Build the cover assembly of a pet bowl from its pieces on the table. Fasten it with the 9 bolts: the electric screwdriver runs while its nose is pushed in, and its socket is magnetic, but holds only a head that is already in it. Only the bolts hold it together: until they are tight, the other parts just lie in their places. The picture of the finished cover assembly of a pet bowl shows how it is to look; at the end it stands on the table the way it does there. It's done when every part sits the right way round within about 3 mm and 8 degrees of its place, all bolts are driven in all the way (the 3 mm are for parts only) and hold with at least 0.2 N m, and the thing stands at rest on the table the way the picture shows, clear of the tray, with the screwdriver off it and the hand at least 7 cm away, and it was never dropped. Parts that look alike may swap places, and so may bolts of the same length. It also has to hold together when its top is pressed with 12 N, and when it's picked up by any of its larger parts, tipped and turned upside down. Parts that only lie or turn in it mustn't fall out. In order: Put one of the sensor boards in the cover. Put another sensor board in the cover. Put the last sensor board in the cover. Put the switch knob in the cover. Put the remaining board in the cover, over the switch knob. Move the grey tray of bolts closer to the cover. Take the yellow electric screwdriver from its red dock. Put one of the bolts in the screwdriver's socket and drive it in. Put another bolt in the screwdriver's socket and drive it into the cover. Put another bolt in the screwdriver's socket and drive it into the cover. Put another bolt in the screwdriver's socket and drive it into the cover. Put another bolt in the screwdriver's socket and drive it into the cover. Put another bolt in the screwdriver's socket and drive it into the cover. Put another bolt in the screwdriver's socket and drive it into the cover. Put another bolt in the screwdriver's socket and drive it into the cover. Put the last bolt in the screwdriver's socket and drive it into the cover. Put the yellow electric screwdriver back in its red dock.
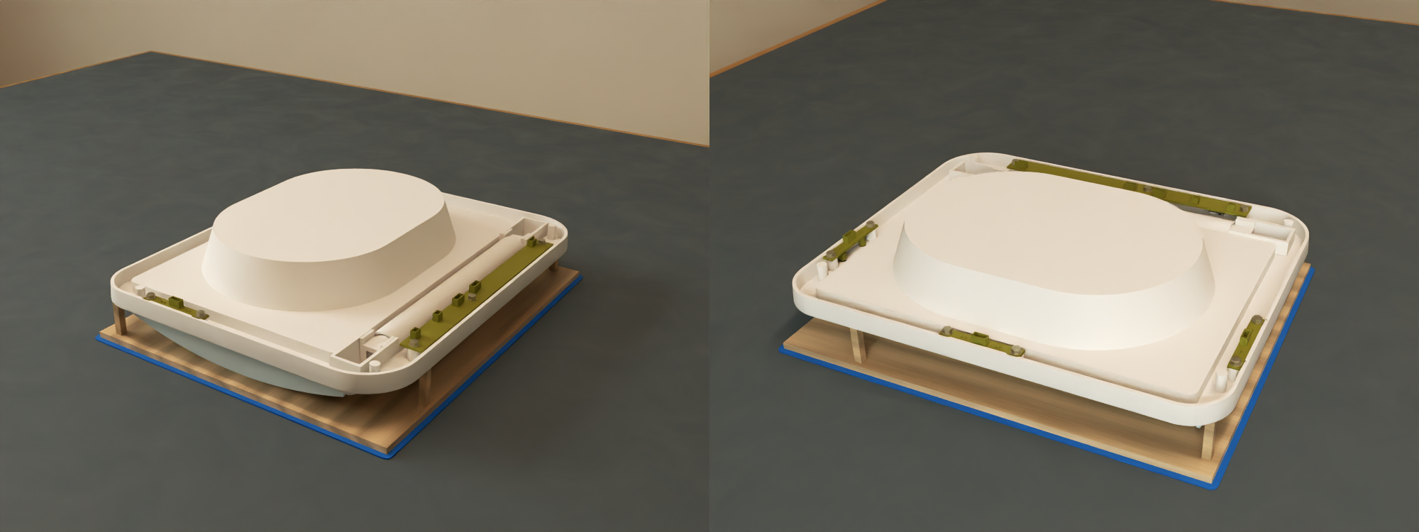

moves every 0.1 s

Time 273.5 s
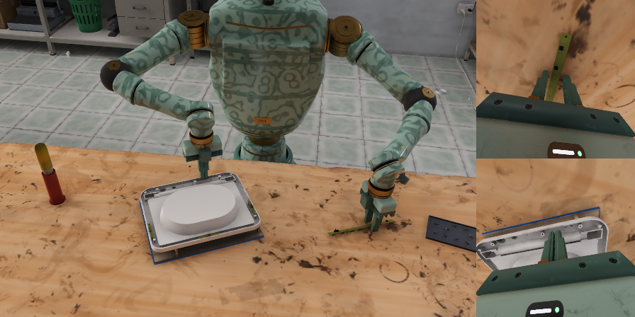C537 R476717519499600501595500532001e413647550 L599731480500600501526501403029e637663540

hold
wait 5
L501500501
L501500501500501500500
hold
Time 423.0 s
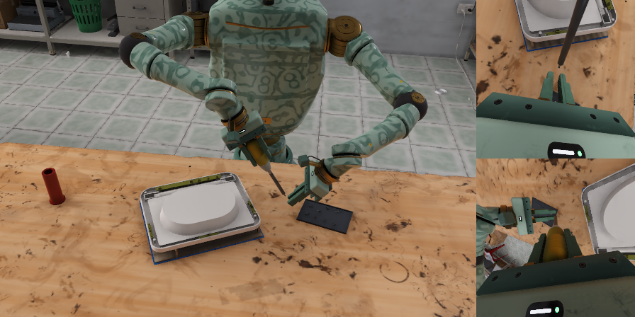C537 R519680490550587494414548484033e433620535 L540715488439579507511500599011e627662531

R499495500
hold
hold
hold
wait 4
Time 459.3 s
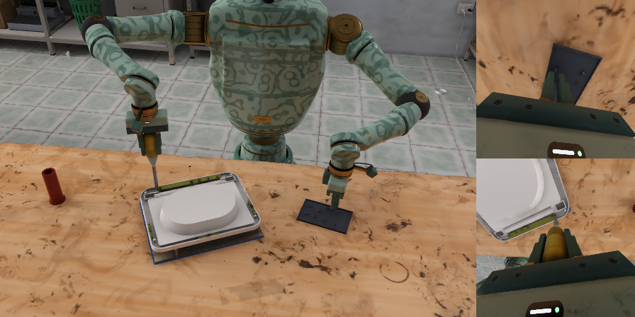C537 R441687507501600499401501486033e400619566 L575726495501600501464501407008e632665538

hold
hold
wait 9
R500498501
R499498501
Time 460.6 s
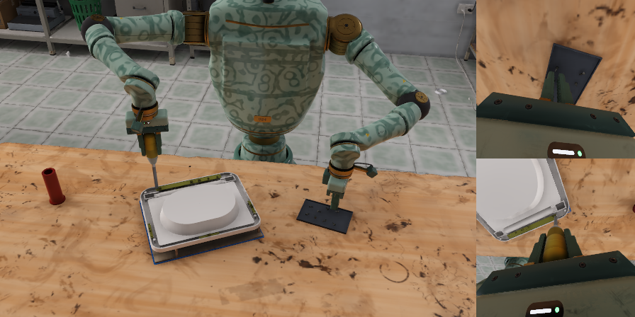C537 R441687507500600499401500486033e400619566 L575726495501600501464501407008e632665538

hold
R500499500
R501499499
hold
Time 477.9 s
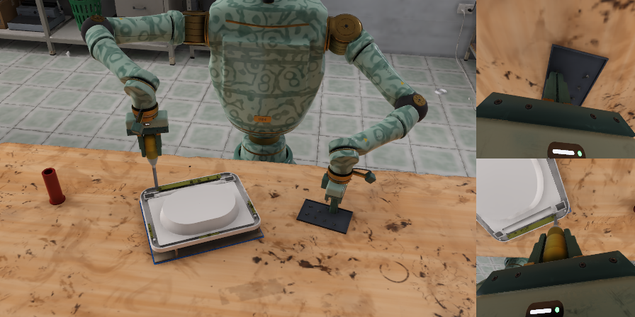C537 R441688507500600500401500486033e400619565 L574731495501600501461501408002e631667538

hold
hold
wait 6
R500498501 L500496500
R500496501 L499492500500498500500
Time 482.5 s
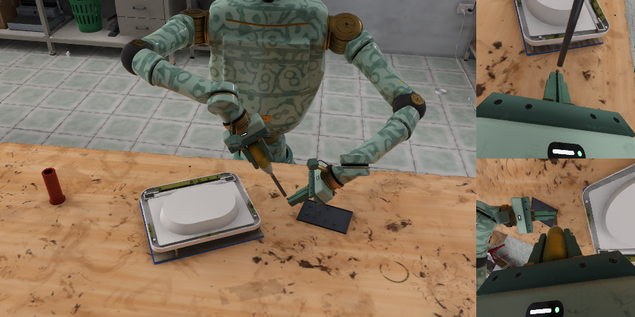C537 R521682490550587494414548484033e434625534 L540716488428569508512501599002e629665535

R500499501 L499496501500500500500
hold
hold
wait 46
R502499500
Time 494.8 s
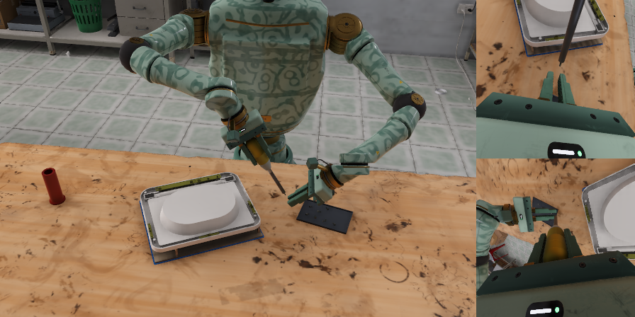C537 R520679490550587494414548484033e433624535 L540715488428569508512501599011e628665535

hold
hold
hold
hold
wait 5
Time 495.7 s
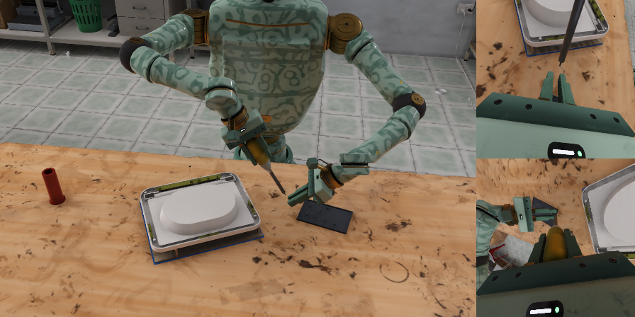C537 R520679490550587494414548484033e433624535 L540715488428569508512501599011e628665535

hold
hold
hold
hold
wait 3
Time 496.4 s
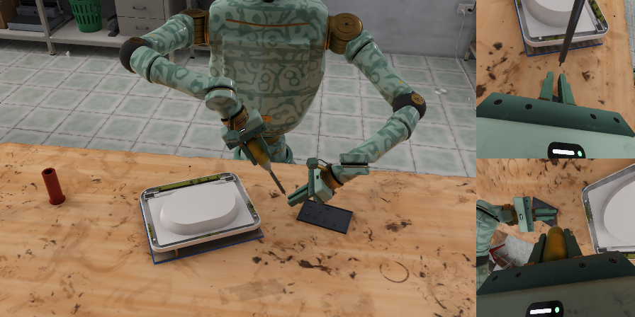C537 R520679490550587494414548484033e433624535 L540715488428569508512501599011e628665535

hold
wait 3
R499498501 L500498501
R497495502 L502496501
R492491505501500502500 L506493500499501500500
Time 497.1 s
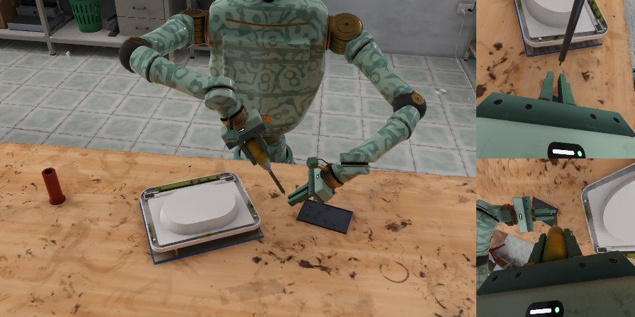C537 R519678490550587494414548484033e433624535 L540714488428569508512501599011e629664535

R484486511503499506500 L509491500495505500500
R477484518505498510500 L511492500491510499500
R470484526507498514500 L510495500486515498500
R466489532508498517500e495469510 L509497499483519498500
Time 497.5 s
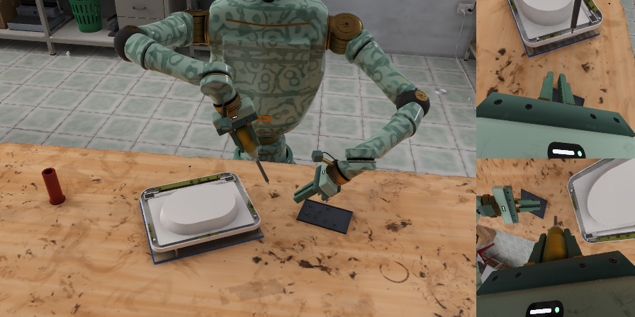C537 R511673496540592499409539485033e430615538 L544712487429570508522511597011e631663536

R465496536508498519500 L508498499481521498500
R467505536507499520500 L508498499481523498503
R471513534506499520500 L508498500481523499500
R476520529505499518500 L508499500482523499496
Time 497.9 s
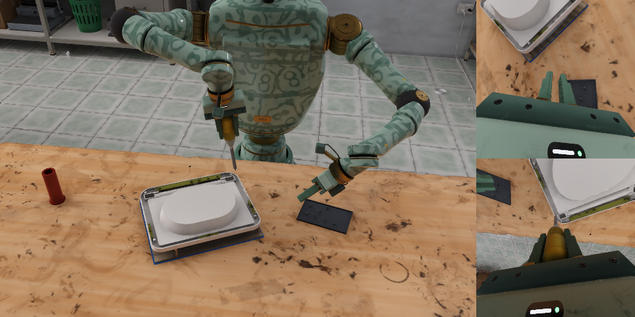C537 R497674511513599510402514487033e429605542 L548711487434575510552535578014e631663536

R483522520504499513500 L508500500482523498500
R490519512503499508500 L507500499482524498500
R495512506 L507500499483524498500
R499506502500500501500 L507500499483524498500
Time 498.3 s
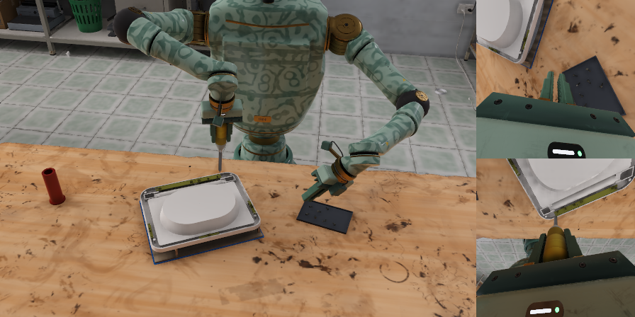C537 R490683518496599515401498485033e431606541 L551711486441580512577552537010e630663535

R500502501 L507500500483525498500
L507501501484525498500
L507501500485525498500
L507501500485525498500
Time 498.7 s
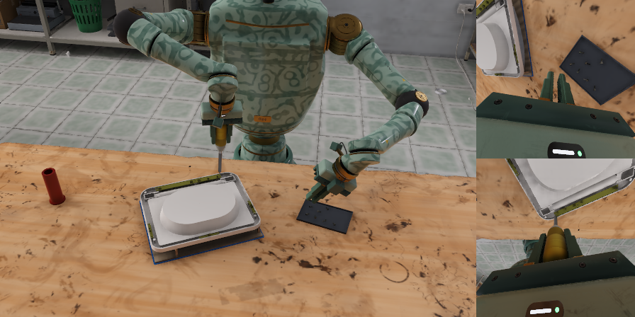C537 R490684518495599515401497486033e431606540 L554711486447584512584553497010e630663535

L507501500485525499500
L507501500486526499500
L507501500486526498500
L507502500486526498500
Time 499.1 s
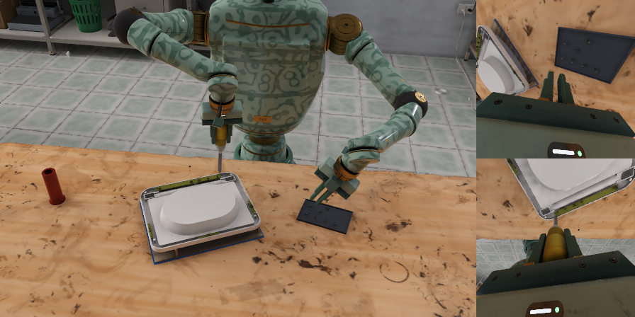C537 R490684518495599515401497486033e431606540 L557712486455588512573545449010e629664535

L507502500487527498500
L507502500488527497500
L507503499488527497500
L507503499488527498500
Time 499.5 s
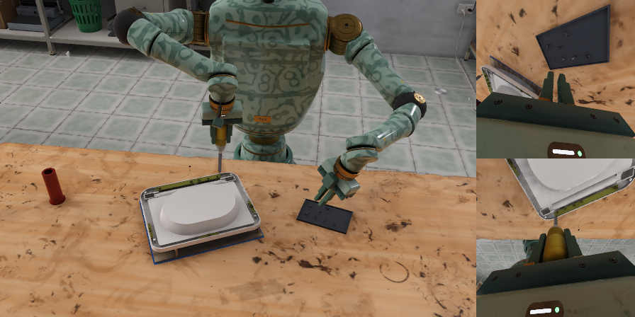C537 R490684518495599515401497486033e431606540 L560713486462592512550531419010e628664534

L507503500489527498500
L506503500490527498500
L506502500490528497500
L506502500490528497500
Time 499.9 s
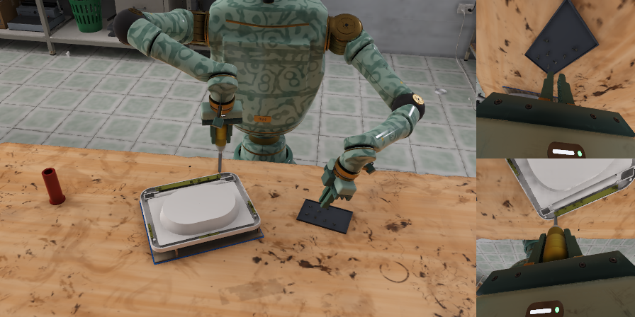C537 R490684518495599515401497486033e431606540 L563715485471595511507513401010e627665534

L506503500491528497500
L506504500491528497500
L506504499492528497500
L506504500493528497500
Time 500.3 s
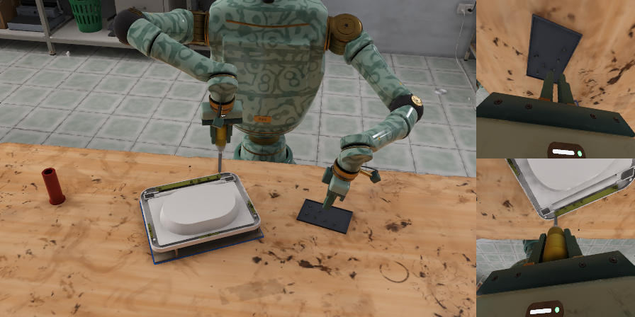C537 R490684518495599515401497486033e431606540 L566716485479597509470502405010e626666534

L506504500493528497500
L505504499493529497500
L506505499494529496500
L506505500494529496500
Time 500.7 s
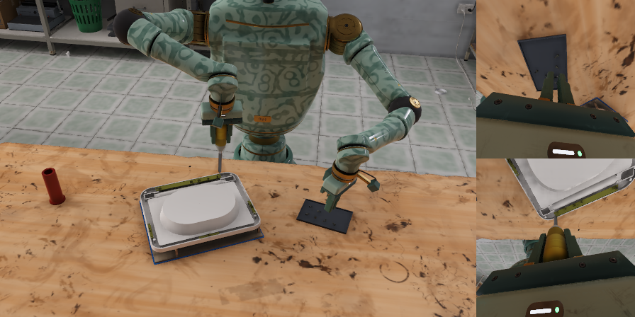C537 R490684518495599515401497486033e431606540 L569719485488599506428495431010e625667534

L505505500495529496500
L505504500495528495500
L505505499496528495500
L504507499497527496500e496508502
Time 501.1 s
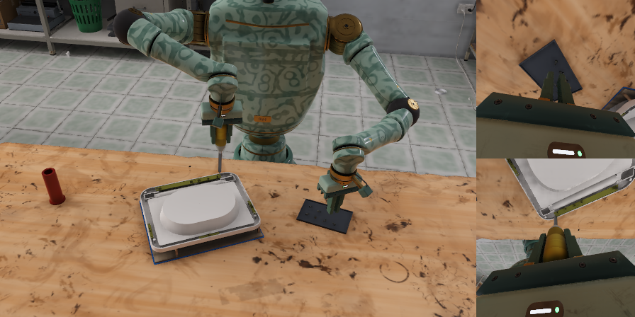C537 R490684518495599515401497486033e431606540 L571721484497600502405498469010e624669534

L503509500497522497500
L503510500498516497500
L502508500499508498500
L500506501
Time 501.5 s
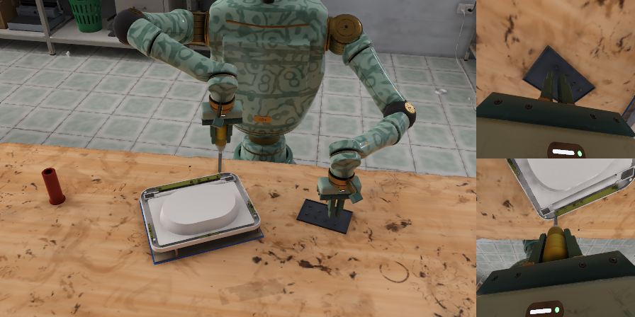C537 R490684518495599515401497486033e431606540 L572725484501600500400501493010e623672535

L500503501500501500500
hold
hold
L500499500
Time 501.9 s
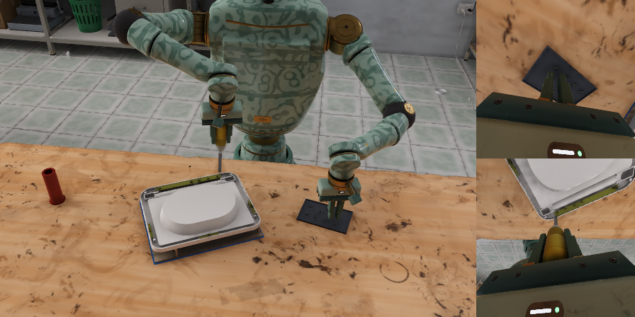C537 R490684518495599515401498486033e431606540 L572726484501600500400501494010e623672535

hold
hold
hold
hold
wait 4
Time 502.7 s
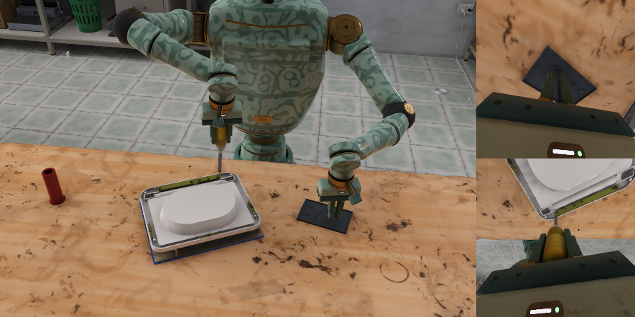C537 R490684518495599515401497486033e431606540 L572726484501600500400501494010e623672535

hold
hold
hold
hold
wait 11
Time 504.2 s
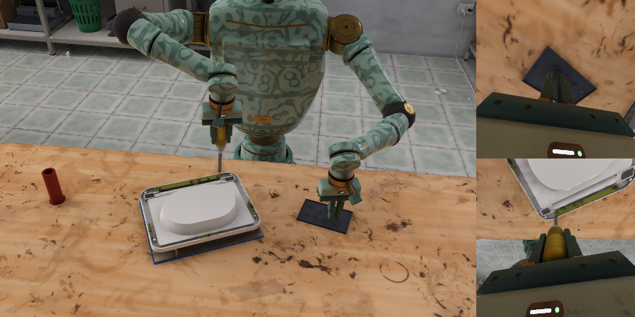C537 R490684518495599515401498486033e431606540 L572726484501600500400501494010e623672535

hold
hold
hold
hold
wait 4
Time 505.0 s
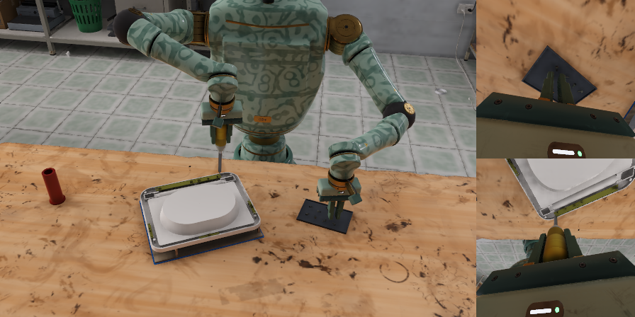C537 R490684518495599515401498486033e431606540 L572726484501600500400501494010e623672535

hold
hold
hold
hold
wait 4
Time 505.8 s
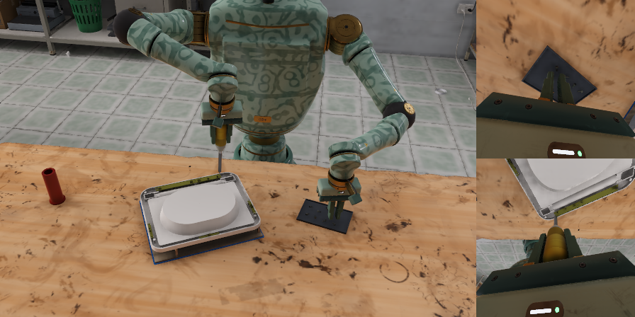C537 R490684518495599515401497486033e431606540 L572726484501600500400501494010e623672535

hold
hold
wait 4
R500500500
R499501500
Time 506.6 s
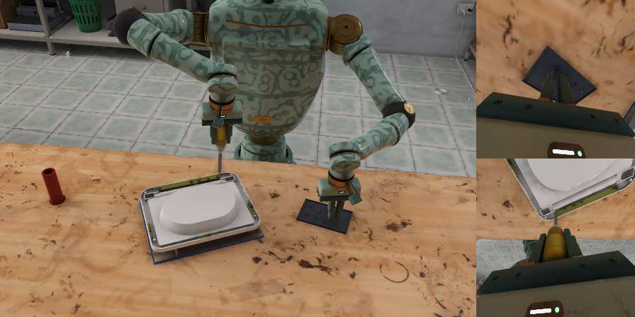C537 R490684518495599515401498486033e431606540 L572726484501600500400501494010e623672535

R500501500
R500501500
R500501501
R500501501
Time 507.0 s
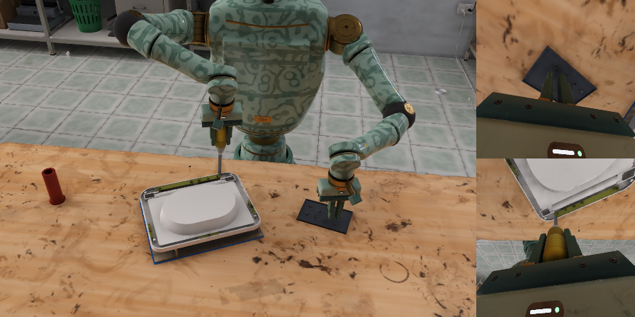C537 R490685518495599515401498486033e431607540 L572726484501600500400501494010e623672535

R500500501
R500500501
R500501501
R500501501
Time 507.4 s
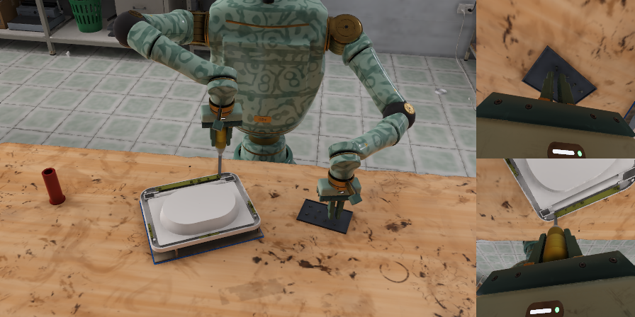C537 R490686518495599515401498486033e431607540 L572726484501600500400501494010e623672535

R500499501
hold
hold
hold
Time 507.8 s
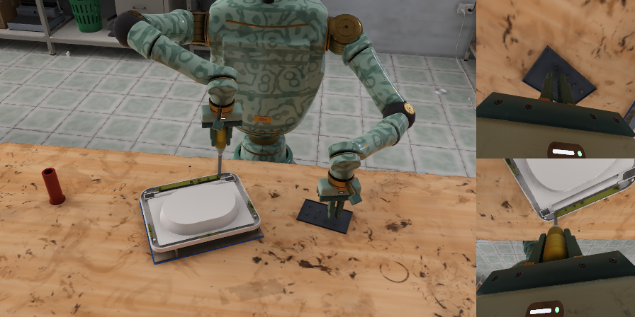C537 R490686518495599515401497486033e431607540 L572726484501600500400501494010e623672535

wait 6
R500499500
R501499500
R501499499
hold
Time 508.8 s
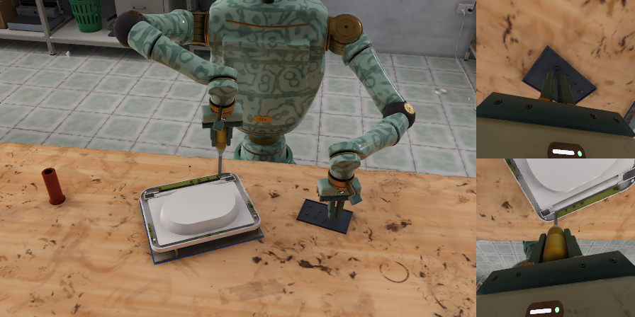C537 R490686518495599515401497486033e431607540 L572726484501600500400501494010e623672535

R501499500
hold
R501499500
hold
